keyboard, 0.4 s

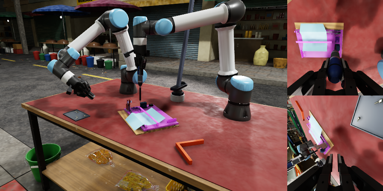R -323 371 1140, 77 63 -12, -55 74 38, 12. L -20 221 1146, 0 100 -1, -41 1 91, 29. Camera 482, 0 31 95, 100 0 0

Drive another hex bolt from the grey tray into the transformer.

R> a18 f2 s24 k13 q21 j12 L> d3 f10 s1 x29
